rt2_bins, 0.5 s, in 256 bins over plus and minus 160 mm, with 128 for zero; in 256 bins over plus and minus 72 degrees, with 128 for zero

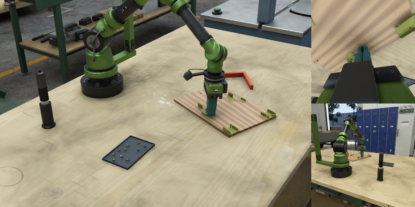R 469 52 783, -2 -2 -100, 63 -78 0, 6. Camera 1064 -1059 1503, -53 70 -48, 80 59 -2

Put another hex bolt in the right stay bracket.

0 128 128 128 128 128 128 198
